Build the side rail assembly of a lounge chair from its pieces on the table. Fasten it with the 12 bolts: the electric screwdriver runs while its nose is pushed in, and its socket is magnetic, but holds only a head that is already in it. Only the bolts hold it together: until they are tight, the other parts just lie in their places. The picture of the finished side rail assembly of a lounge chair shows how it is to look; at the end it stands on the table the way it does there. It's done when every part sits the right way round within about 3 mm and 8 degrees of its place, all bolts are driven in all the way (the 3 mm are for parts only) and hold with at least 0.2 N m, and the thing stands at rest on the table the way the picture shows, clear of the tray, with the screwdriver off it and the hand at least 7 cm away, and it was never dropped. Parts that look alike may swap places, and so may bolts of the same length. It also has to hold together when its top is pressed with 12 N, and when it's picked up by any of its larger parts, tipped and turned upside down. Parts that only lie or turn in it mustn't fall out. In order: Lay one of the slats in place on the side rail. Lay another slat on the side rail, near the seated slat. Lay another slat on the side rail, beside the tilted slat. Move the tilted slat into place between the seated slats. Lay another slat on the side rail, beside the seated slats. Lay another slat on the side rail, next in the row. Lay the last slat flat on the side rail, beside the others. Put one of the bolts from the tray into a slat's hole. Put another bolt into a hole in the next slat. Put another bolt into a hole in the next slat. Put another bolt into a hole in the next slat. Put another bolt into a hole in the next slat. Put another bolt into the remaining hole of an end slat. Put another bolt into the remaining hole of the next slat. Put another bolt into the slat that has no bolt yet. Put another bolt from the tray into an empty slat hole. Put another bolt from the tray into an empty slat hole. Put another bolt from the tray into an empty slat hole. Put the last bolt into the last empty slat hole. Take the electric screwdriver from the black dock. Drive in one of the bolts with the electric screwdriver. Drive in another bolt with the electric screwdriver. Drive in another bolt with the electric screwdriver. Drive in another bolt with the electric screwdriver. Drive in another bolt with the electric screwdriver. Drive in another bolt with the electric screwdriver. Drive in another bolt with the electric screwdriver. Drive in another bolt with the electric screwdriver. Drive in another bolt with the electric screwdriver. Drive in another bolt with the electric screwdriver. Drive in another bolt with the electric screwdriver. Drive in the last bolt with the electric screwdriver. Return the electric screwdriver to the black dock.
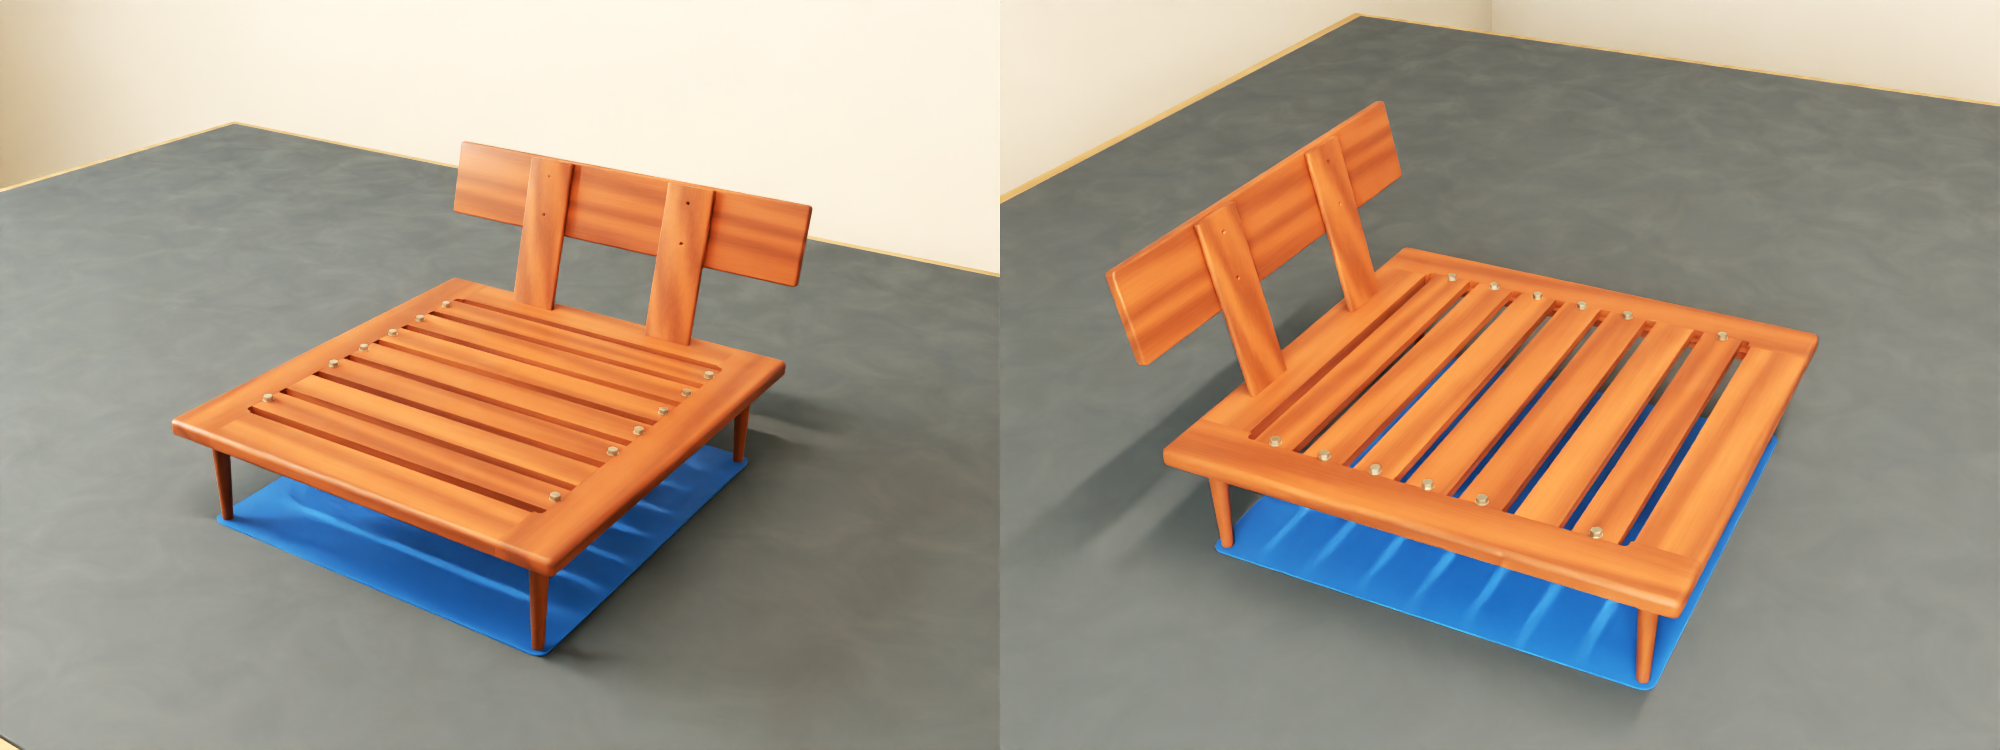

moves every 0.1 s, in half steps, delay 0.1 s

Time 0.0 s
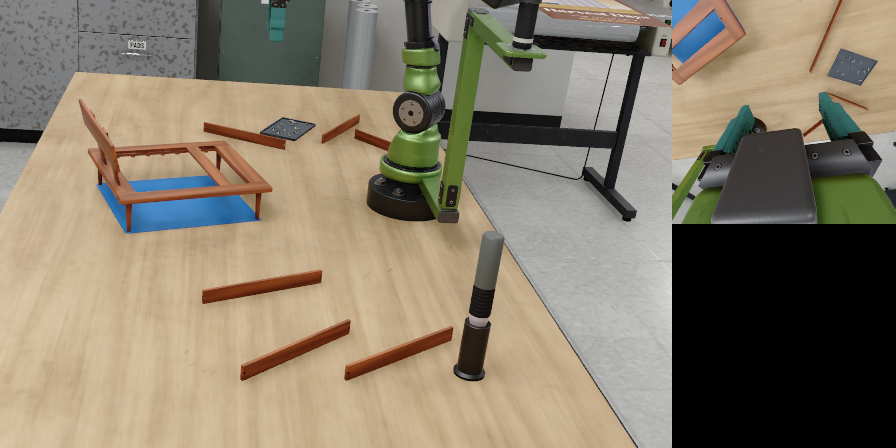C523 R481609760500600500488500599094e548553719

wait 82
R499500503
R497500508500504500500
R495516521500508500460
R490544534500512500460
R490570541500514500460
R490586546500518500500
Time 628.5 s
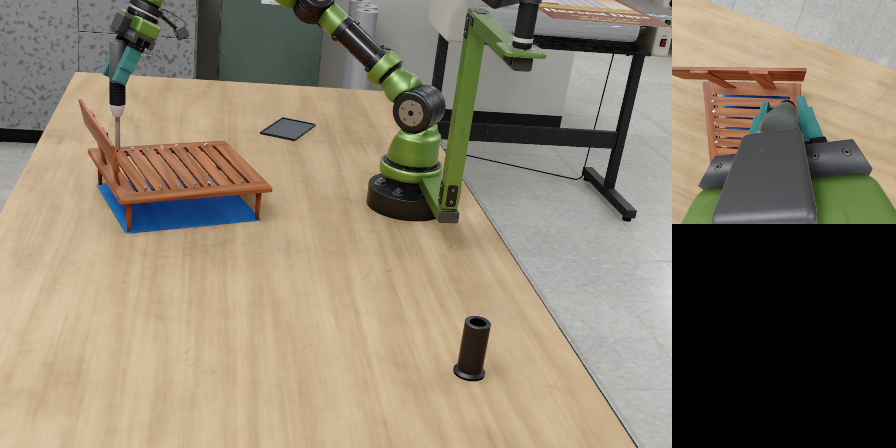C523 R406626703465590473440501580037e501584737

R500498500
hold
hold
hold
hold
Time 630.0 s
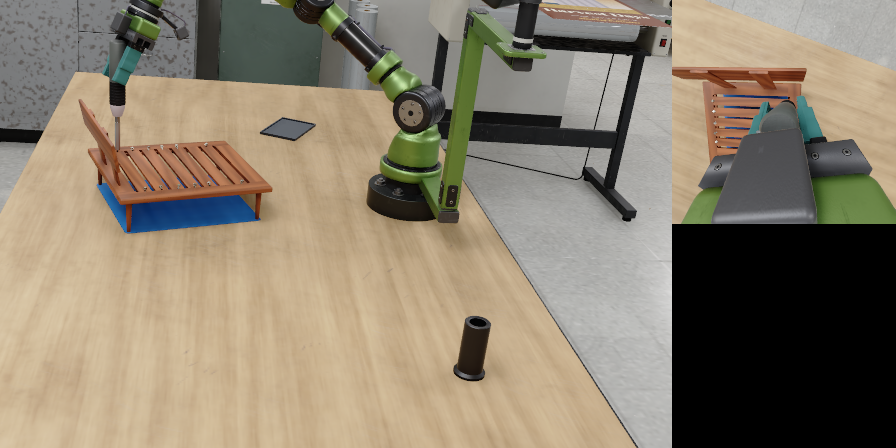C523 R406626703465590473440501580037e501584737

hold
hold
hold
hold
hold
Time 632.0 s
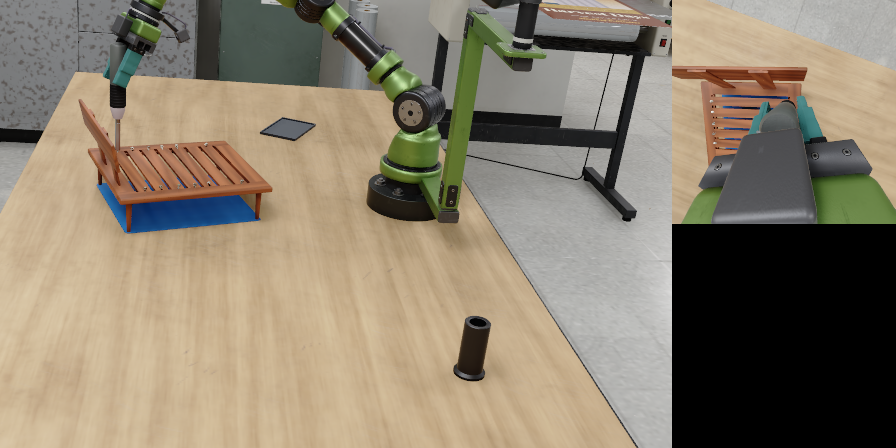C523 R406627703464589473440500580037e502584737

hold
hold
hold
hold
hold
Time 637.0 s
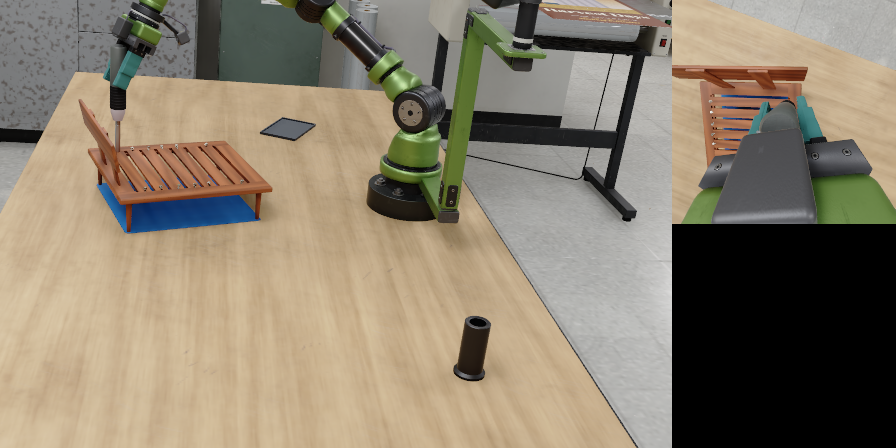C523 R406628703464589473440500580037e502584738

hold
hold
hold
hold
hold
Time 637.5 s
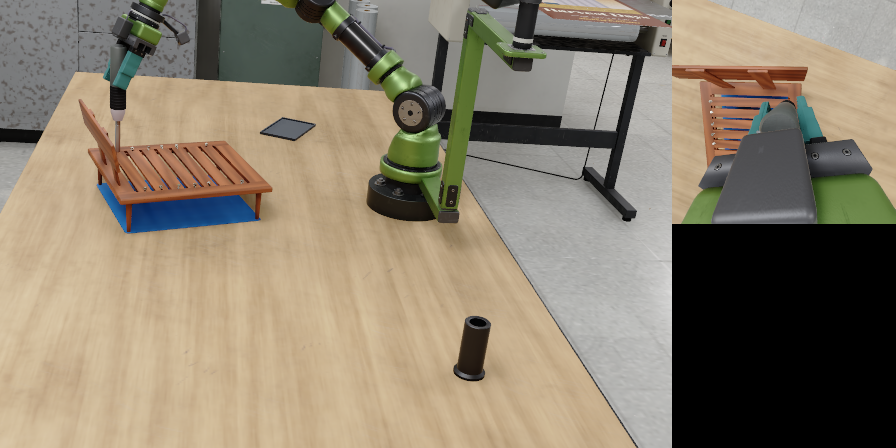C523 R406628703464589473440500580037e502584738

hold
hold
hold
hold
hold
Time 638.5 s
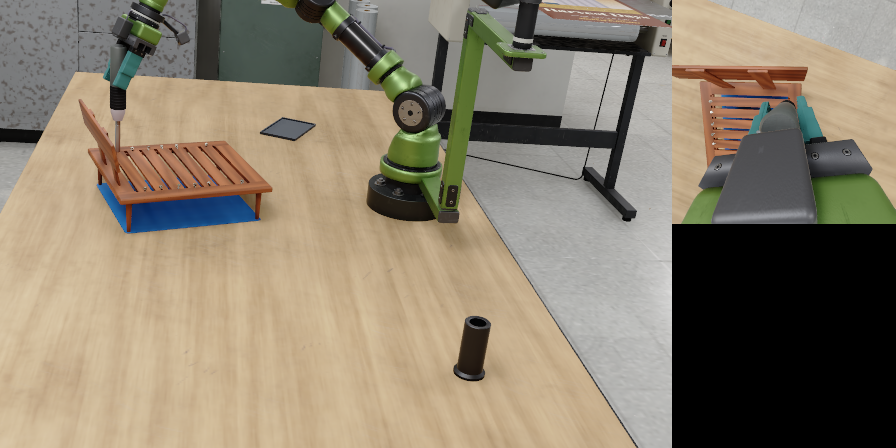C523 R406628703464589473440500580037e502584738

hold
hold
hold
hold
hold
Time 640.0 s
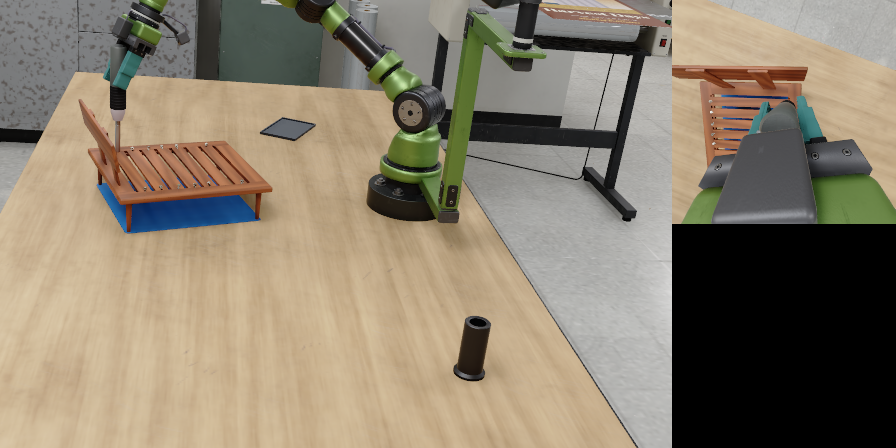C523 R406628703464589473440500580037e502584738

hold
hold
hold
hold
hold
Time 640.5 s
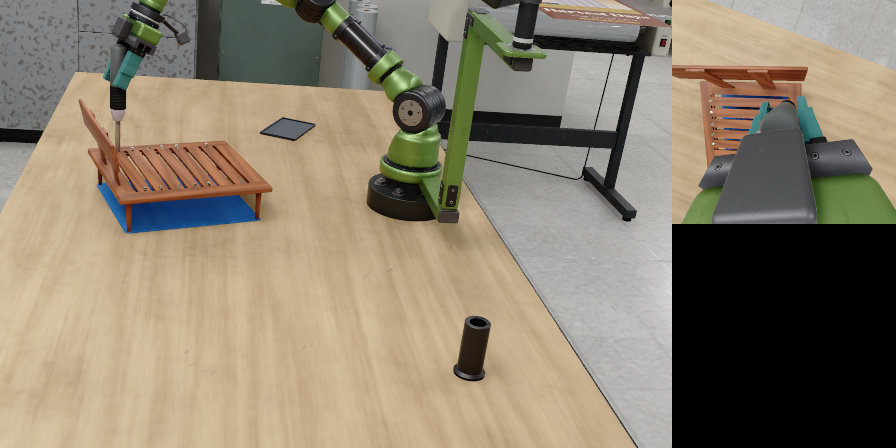C523 R406628703464589473440500580037e502584738

R500506500
R498494501
R499482503
R501472502
R510464506
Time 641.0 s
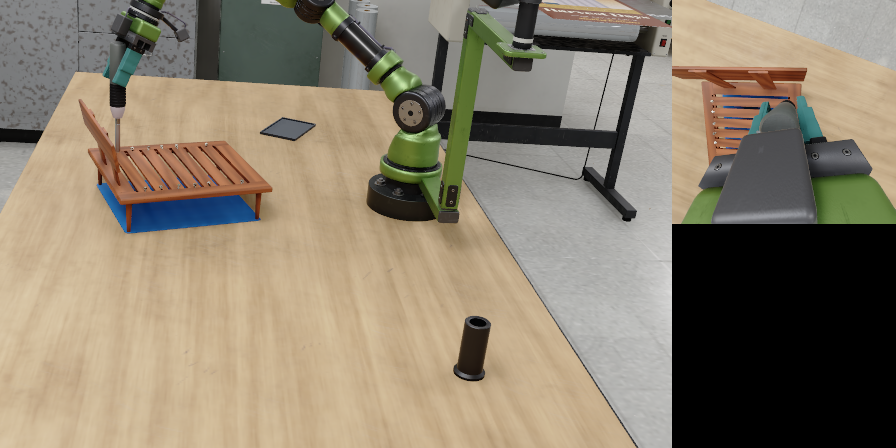C523 R406625703464590473440500580037e502583736

R523474511
R529486512
R525494510
R516498505
hold
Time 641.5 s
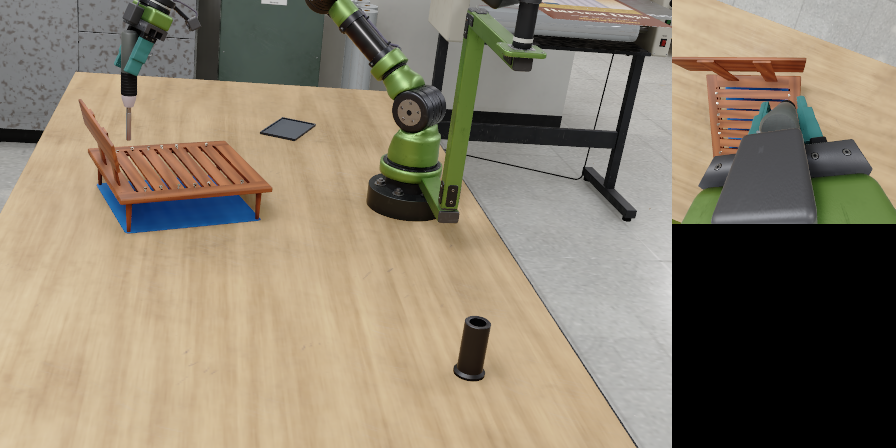C523 R412622705464590474440500580037e507579740

hold
hold
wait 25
R503504501
R505514502
R506518504
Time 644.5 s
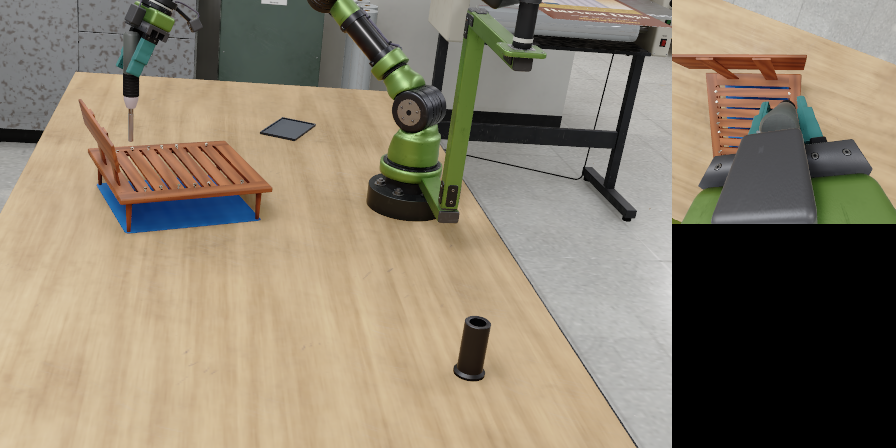C523 R413623705464590474440500580037e508578741

R504516503
R502510499
R501506497
R499506498
R499508498e496508506
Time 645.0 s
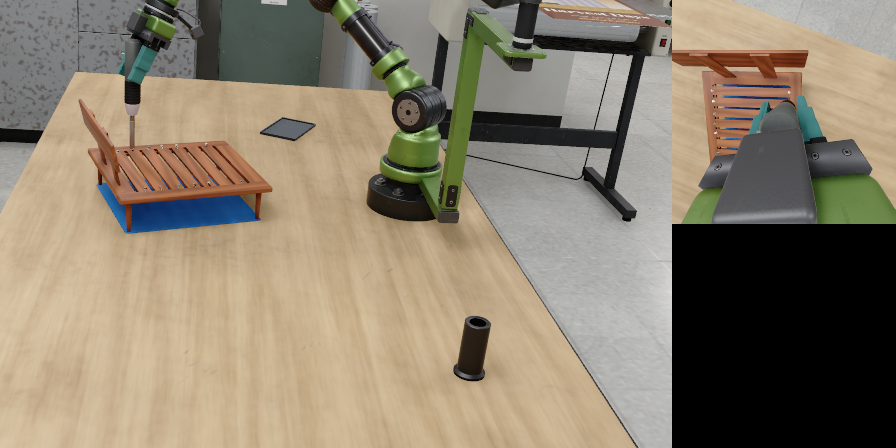C523 R413626705464590474440500580037e508579741

R502512499
R502516499
R502516499
hold
R500508500
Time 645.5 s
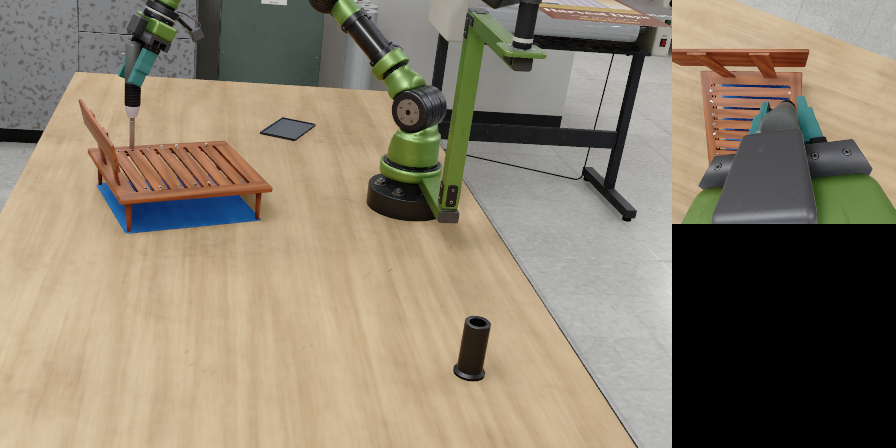C523 R413627705464589474440499580037e508579743

R501502502
R502500504
R505498504
hold
R501500502
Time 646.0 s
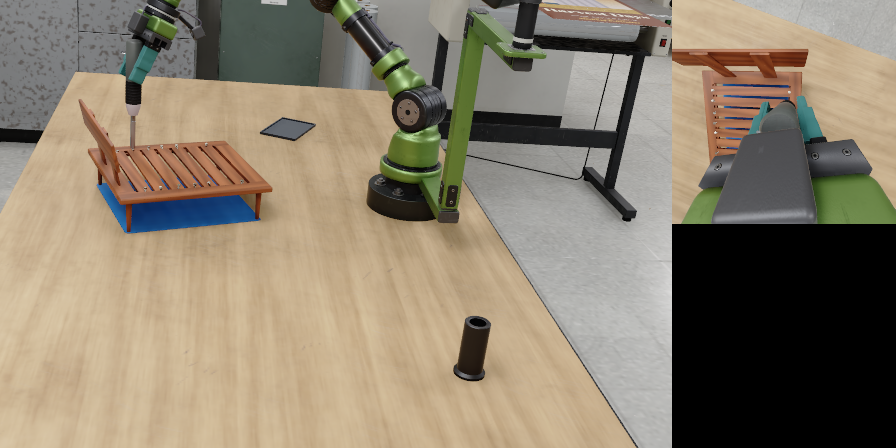C523 R414626706464590473440500580037e509579743

hold
hold
hold
hold
hold
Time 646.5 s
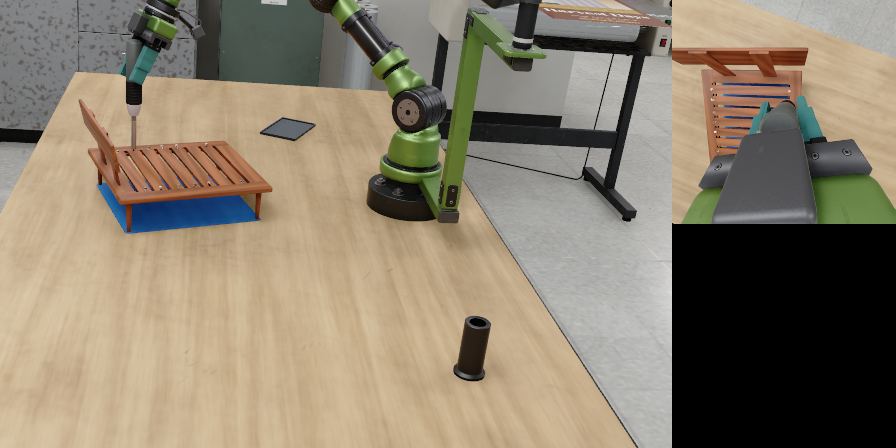C523 R414626706464590473440500580037e509579743

hold
hold
hold
hold
hold
hold
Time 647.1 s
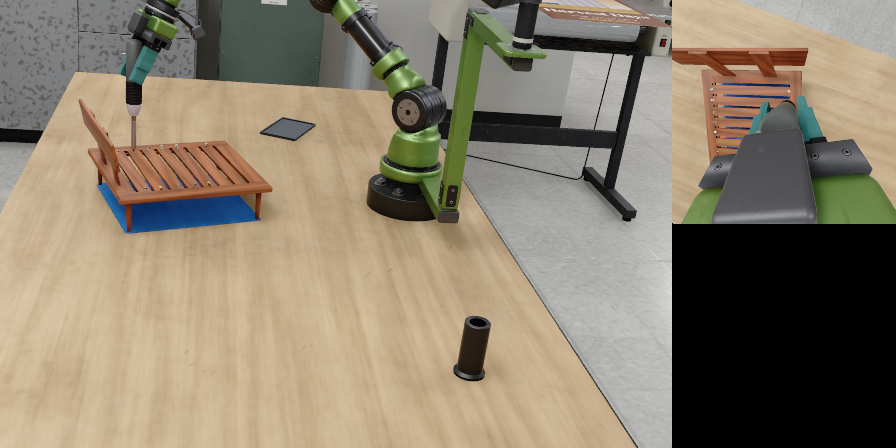C523 R413626706464590473440500580037e509579743

hold
hold
hold
hold
hold
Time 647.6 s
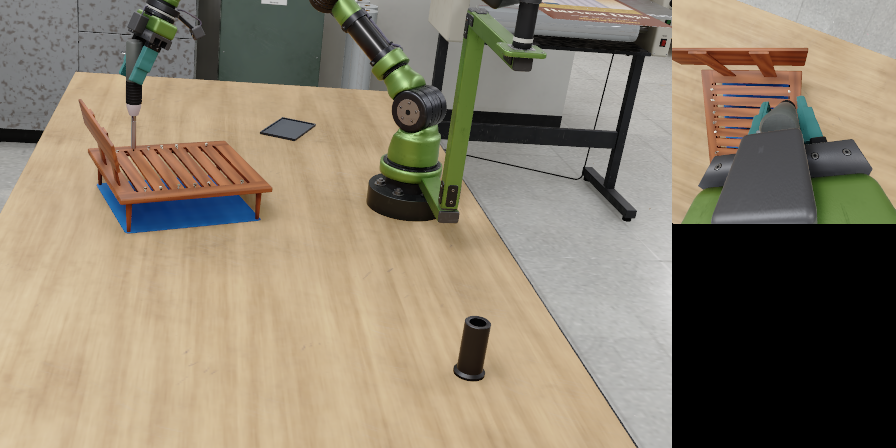C523 R413626706464590473440500580037e509579743

hold
hold
hold
hold
hold
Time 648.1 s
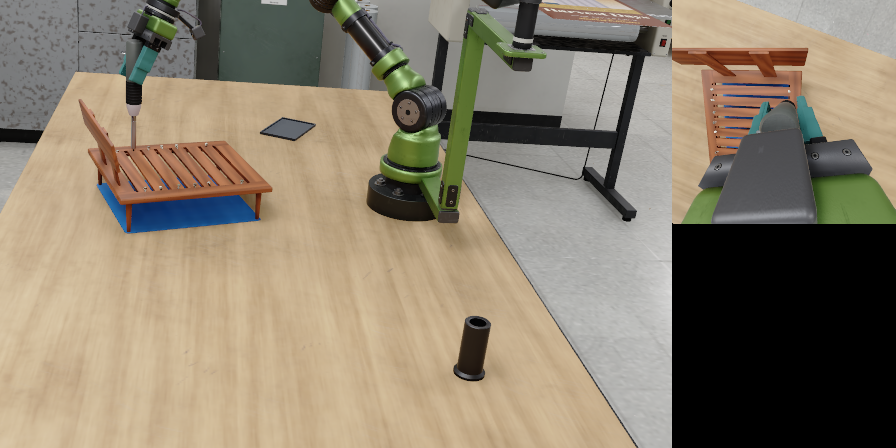C523 R413626706464590473440500580037e509579743

R500500500
R498504501
R498508501
R497512499
R499512498
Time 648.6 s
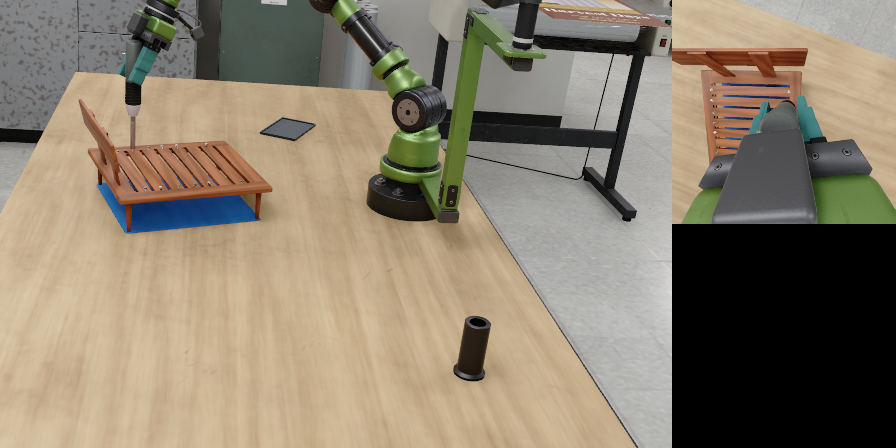C523 R413627706464590473440500580037e508579743

R500514500
hold
hold
hold
hold
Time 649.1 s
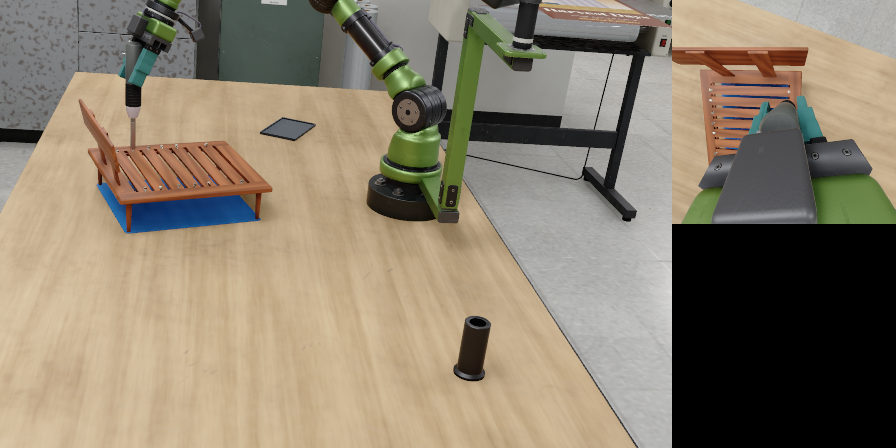C523 R413627706464590473440500580037e508579743

hold
hold
hold
hold
hold
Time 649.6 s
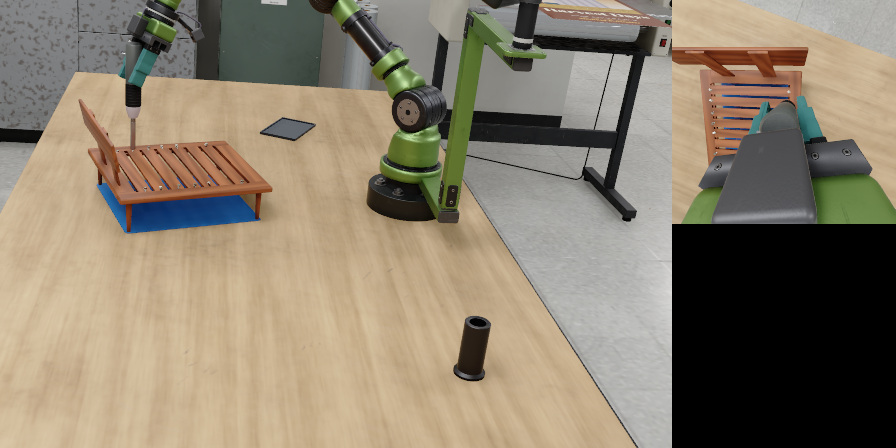C523 R413627706464590473440500580037e508579743

hold
hold
hold
hold
hold
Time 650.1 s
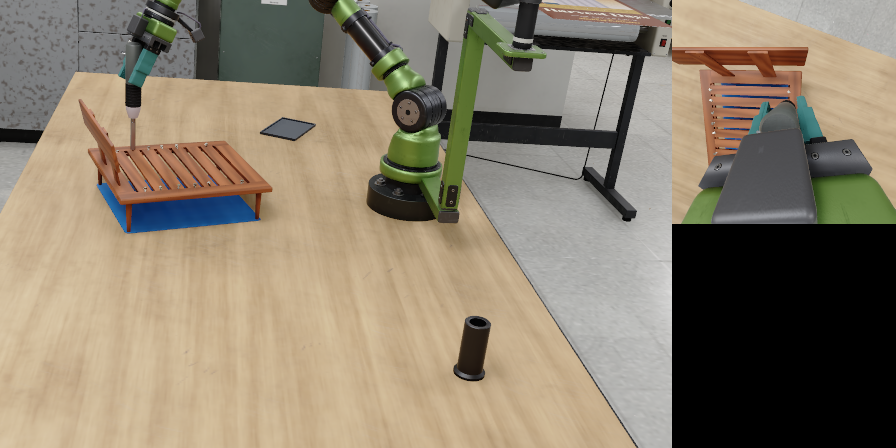C523 R413627706464590473440500580037e508579743

hold
hold
hold
hold
hold
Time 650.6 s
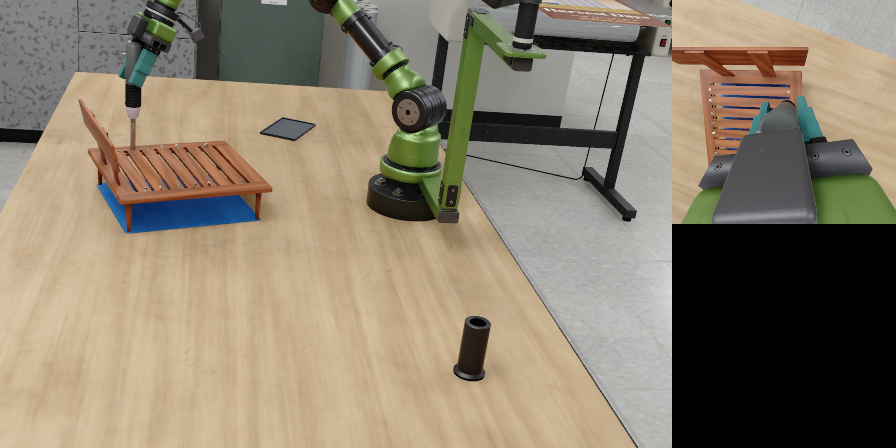C523 R413628706464590473440500580037e508579743

R500510500
R500512500
hold
R502510499
R502510499
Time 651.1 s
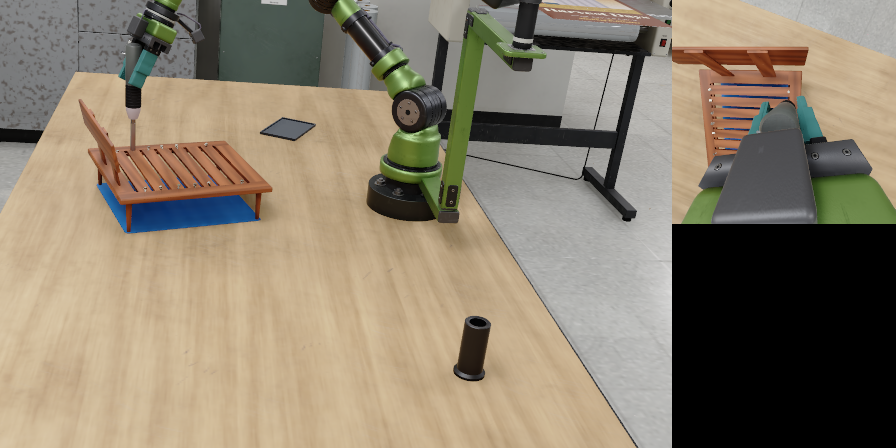C523 R413628706464590473440500580037e509579743

hold
R501510502
R501512502
hold
R500510500
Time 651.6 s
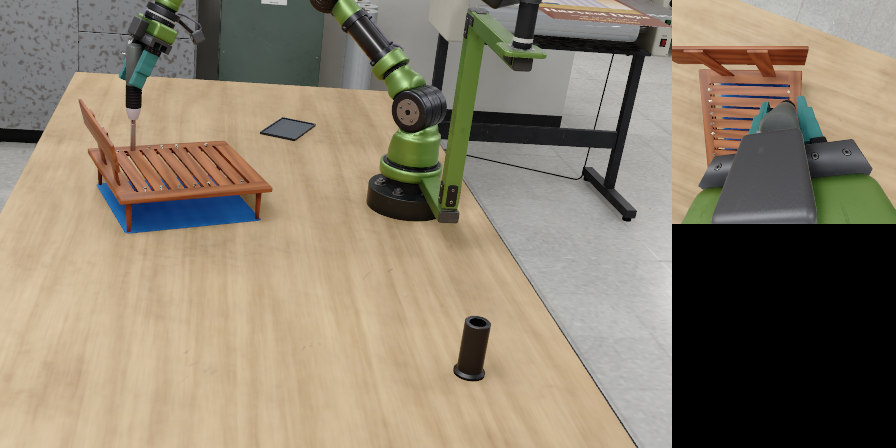C523 R413628706464589473440500580037e509579743

hold
hold
R499510503499504498500
R500512500
hold
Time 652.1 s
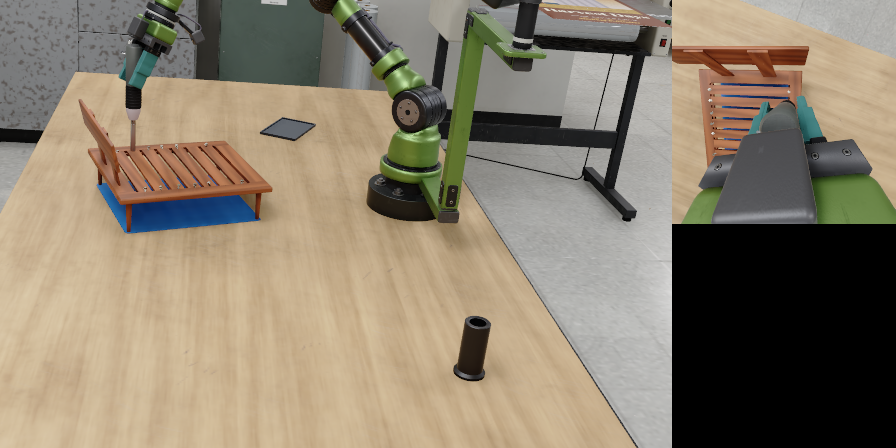C523 R413628706464589473440500580036e509579743

hold
R500512500
hold
R498512501
hold
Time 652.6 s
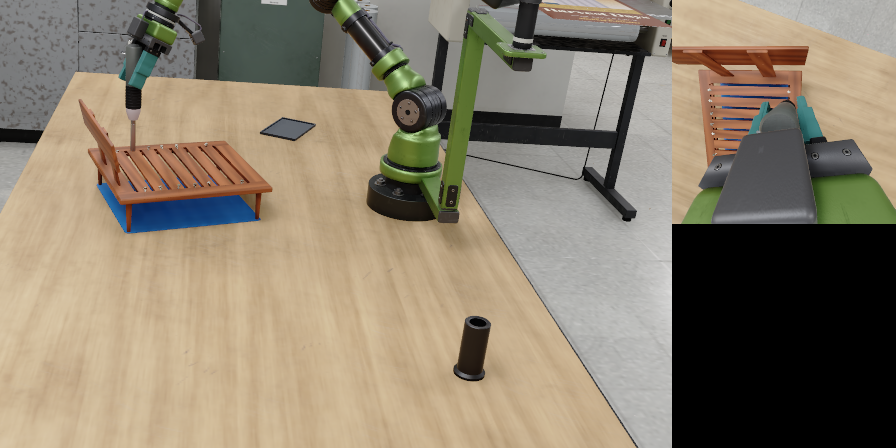C523 R413628706464589474440500580036e508579743

hold
hold
hold
hold
hold
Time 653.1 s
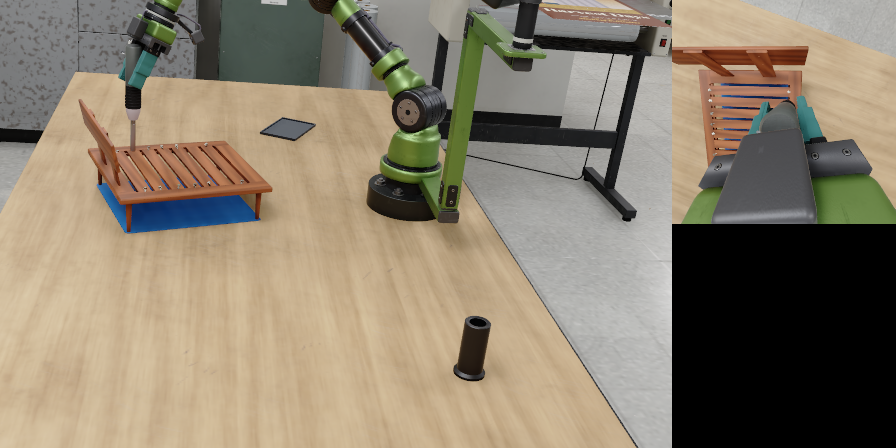C523 R413628706464590473440500580036e508579743

hold
hold
hold
hold
hold
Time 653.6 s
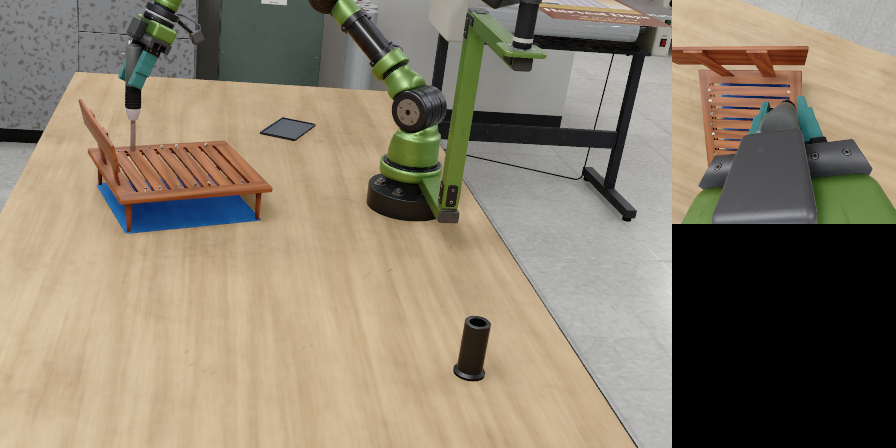C523 R413628706464590473440500580036e508579743

hold
hold
hold
hold
hold
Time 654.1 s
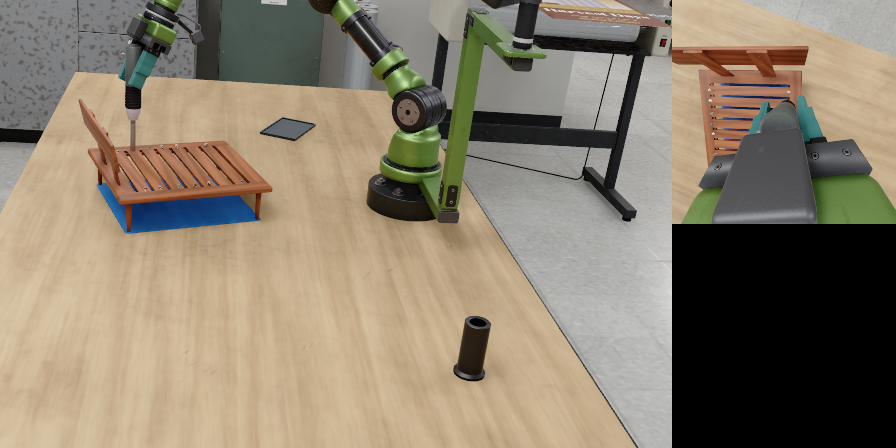C523 R413628706464590473440500580036e508579743

hold
hold
hold
hold
hold
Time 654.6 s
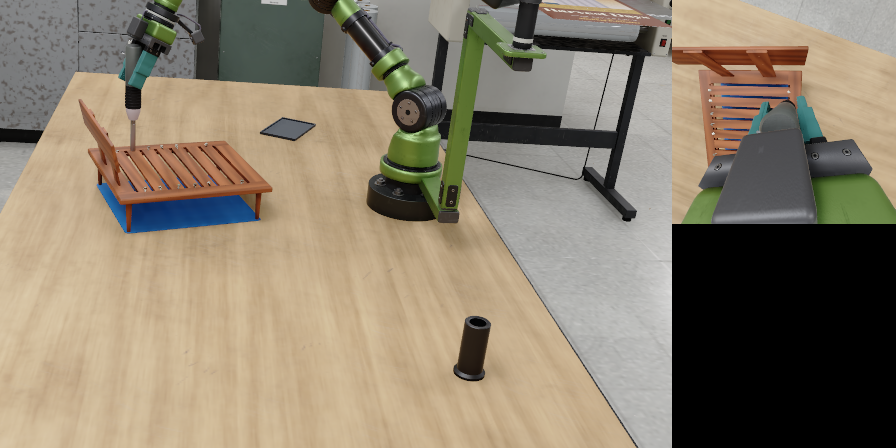C523 R413628706464590473440500580036e508579743

hold
hold
hold
hold
R500502500
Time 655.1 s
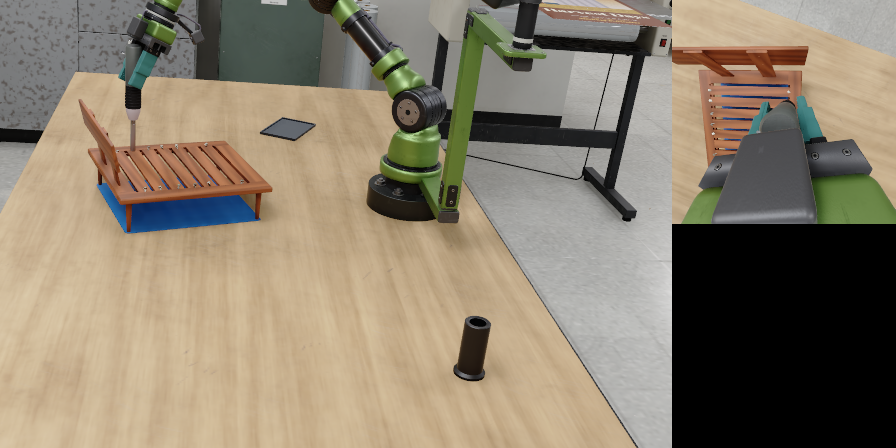C523 R413628706464590473440500580036e508579743

R501488502
R501476502
R505466502
R518470504
R528482511
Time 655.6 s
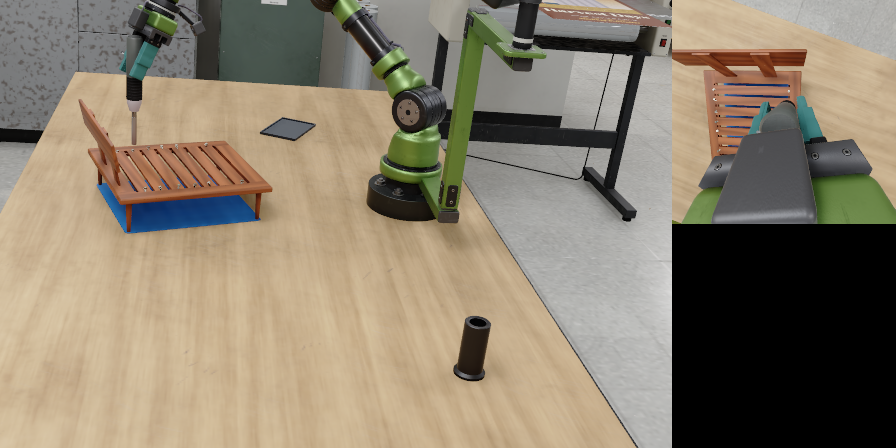C523 R415623707464590474440500580036e510577742

R529488512
R522492509
hold
R503498501
hold
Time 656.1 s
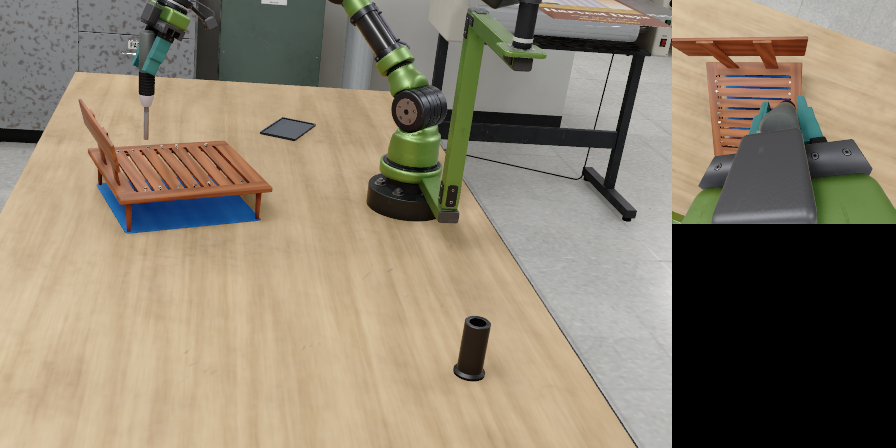C523 R419621708464590473440500580036e515574744

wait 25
R504502503
R507510505
R507516505
R504518503e500508513
R501512502
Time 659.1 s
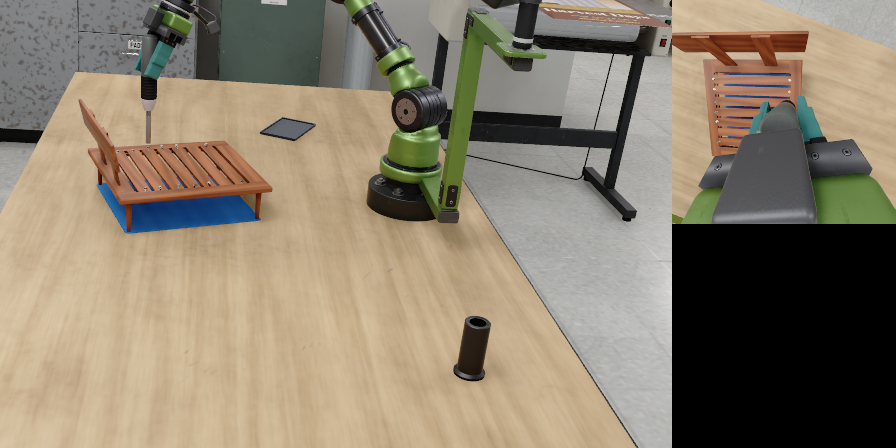C523 R420625709464589473440500580036e516575746

R502508499
R502506499
R503506501
R501510502
R501514502
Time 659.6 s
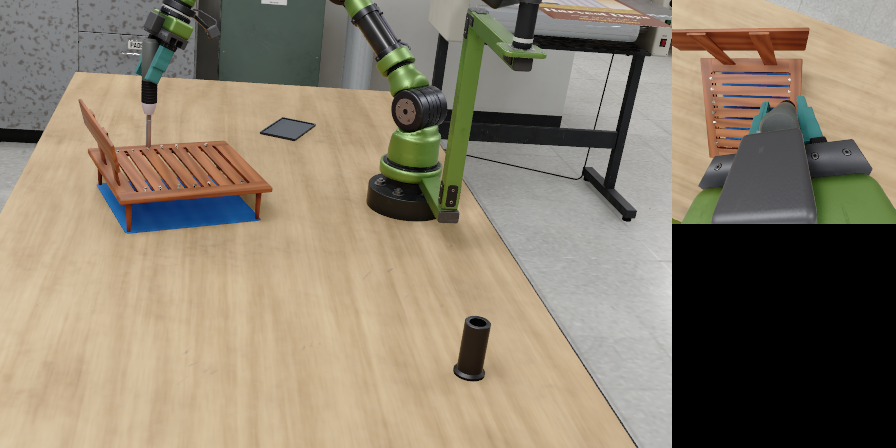C523 R421626709464589474440499580036e516575747

R501516502
R501516502
R500514500
R499516498
R498516501
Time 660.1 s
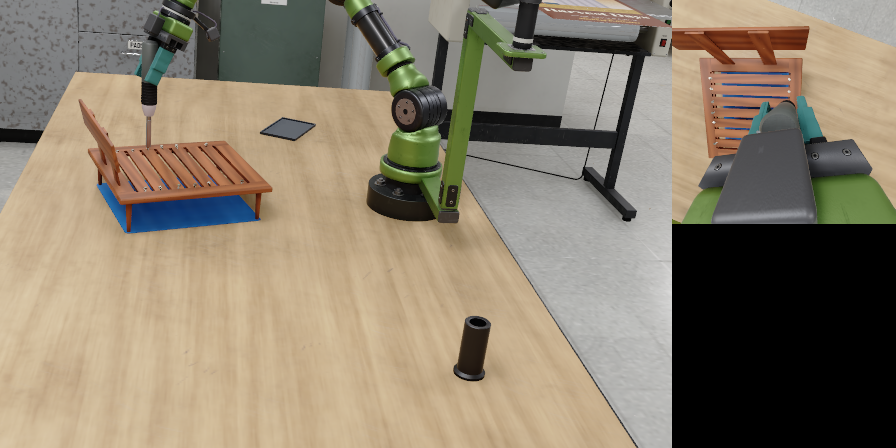C523 R420627709464589474440499580036e516575747

hold
hold
hold
hold
hold
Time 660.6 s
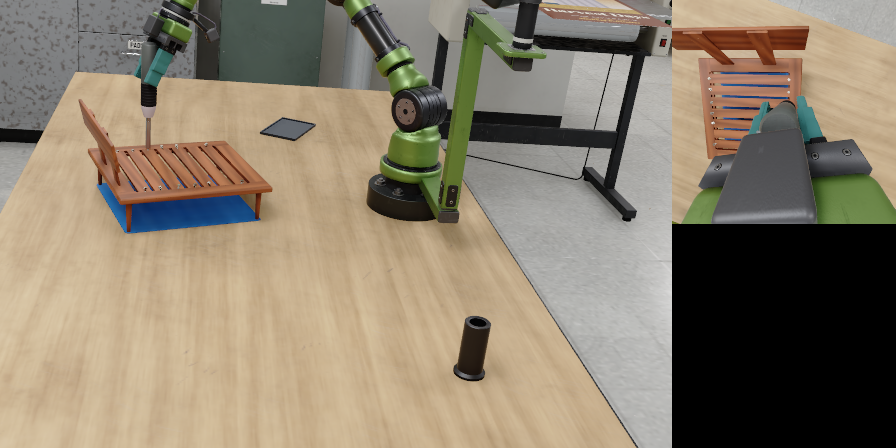C523 R420627709464589473440500580036e515576747

hold
hold
hold
hold
hold
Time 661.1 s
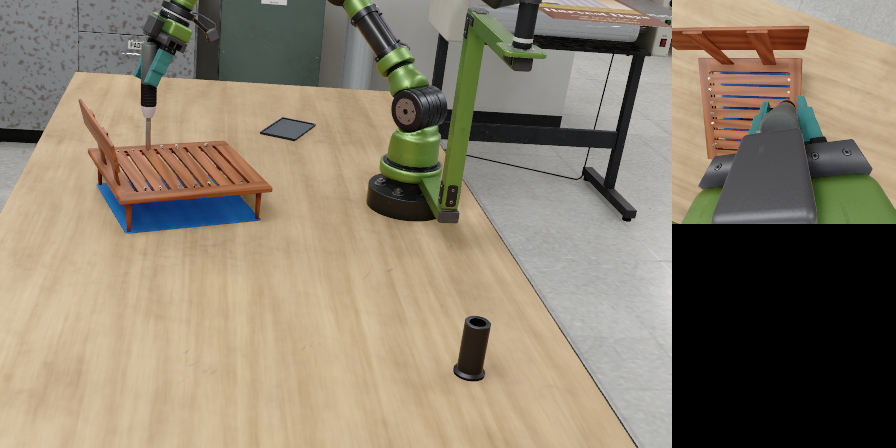C523 R420628709464589473440500580036e515576747

R500510500
hold
hold
R500510500
hold
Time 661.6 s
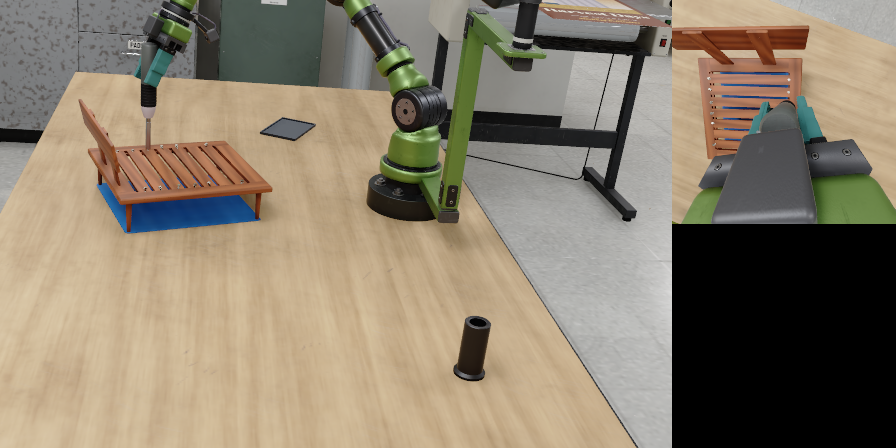C523 R420628709464589474440500580036e515576747

R500512500
hold
R500512500
hold
hold
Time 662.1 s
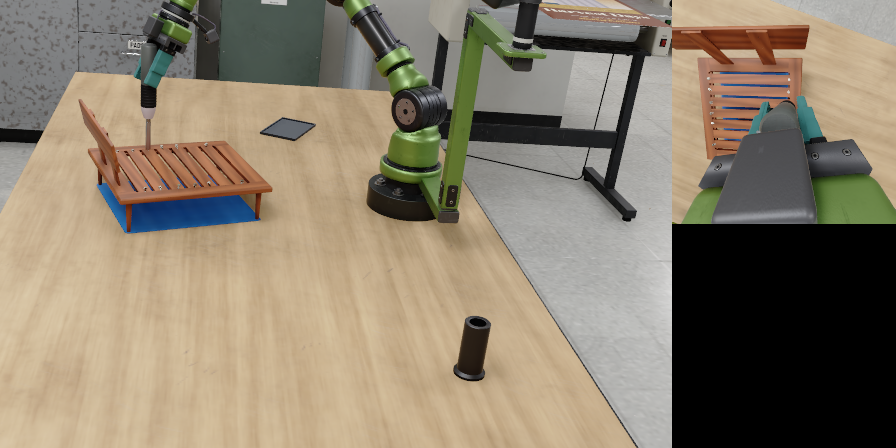C523 R420628709464589474440500580036e515576747

hold
hold
R500512500
hold
R501512502
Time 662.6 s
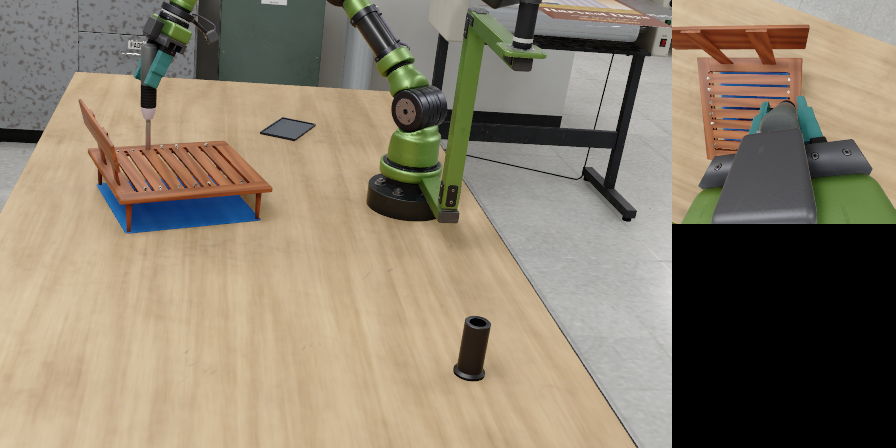C523 R420628709464589474440500580036e515576747

hold
R500512500
hold
hold
hold
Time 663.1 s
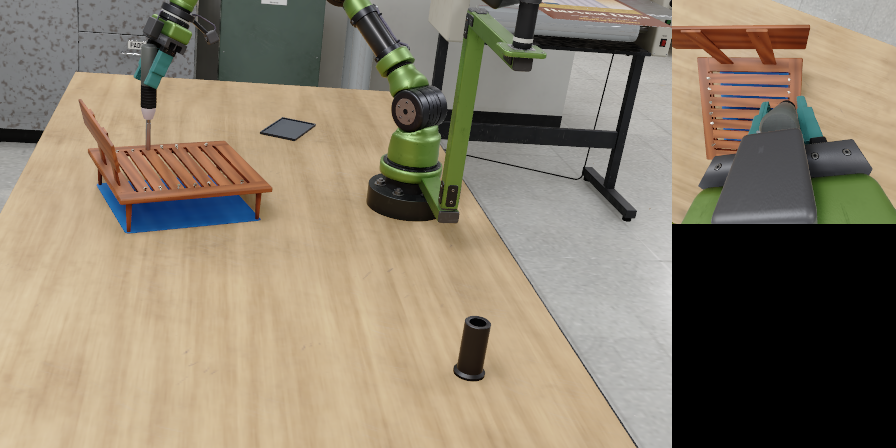C523 R420628709464589473440500580036e515576747

hold
hold
hold
hold
hold
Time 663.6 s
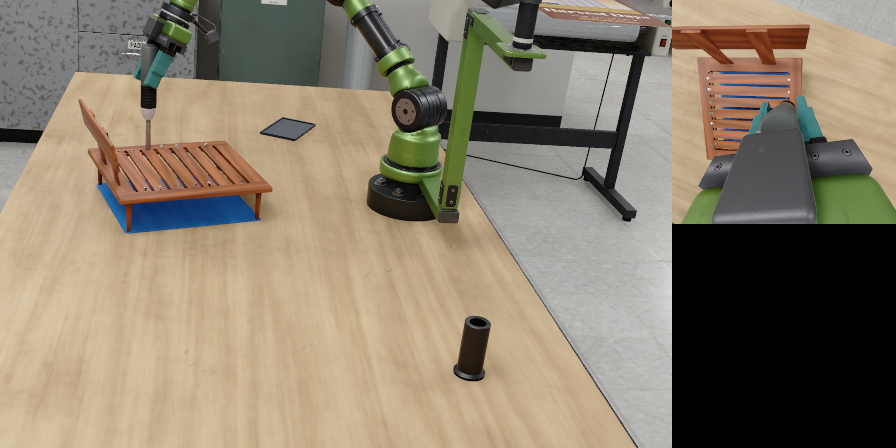C523 R420628709464589474440500580036e515576747

hold
hold
hold
hold
hold
